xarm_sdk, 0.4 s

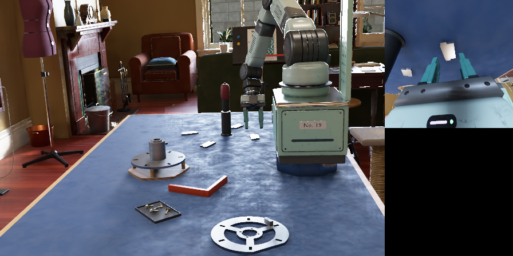R 165 -374 48, -3 42 -91, -100 -9 0, 48. Camera 162 1527 528, 13 -96 -25, -99 -12 -5
arm.set_servo_cartesian([165.1, -374.0, 48.1, -179.8, 25.1, -84.9])
arm.set_gripper_position(433)

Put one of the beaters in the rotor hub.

arm.set_servo_cartesian([165.2, -373.1, 22.2, -179.8, 25.2, -84.9])
